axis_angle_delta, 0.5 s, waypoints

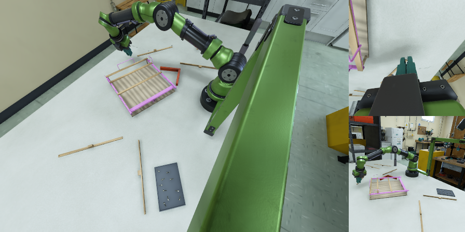R 614 -37 62, 10 -35 -93, 98 17 4, 6. Camera 12 444 528, 23 -41 -88, -87 -49 0

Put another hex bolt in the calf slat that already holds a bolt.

position: 0.1 -4.1 -3.8; rotation: -0.71 0.59 -0.38 3.9; gripper: 0.4
